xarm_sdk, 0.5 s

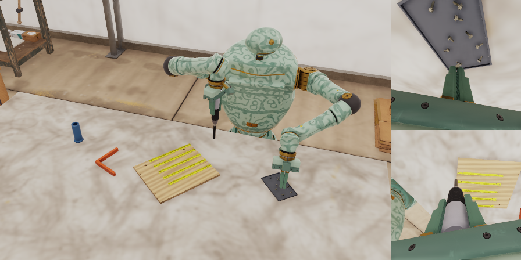R 537 -143 327, 0 0 -100, 89 -46 0, 31. L 631 175 47, 43 0 -90, -1 100 0, 2. Base. Camera 1832 58 1240, -77 -17 -61, -22 98 0
right.set_servo_cartesian([536.6, -142.6, 327.0, 179.8, -0.3, 62.5])
right.set_gripper_position(239)
left.set_servo_cartesian([631.0, 174.9, 47.1, -179.7, 25.4, -179.5])
left.set_gripper_position(15)
base.move(0.0, 0.0, 0.0)

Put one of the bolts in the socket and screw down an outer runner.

right.set_servo_cartesian([537.2, -134.0, 325.5, 179.8, -0.6, 62.4])
right.set_gripper_position(160)
left.set_servo_cartesian([606.7, 93.7, 84.9, -159.0, 8.7, -154.9])
left.set_gripper_position(0)
base.move(0.0, 0.1, 0.0)
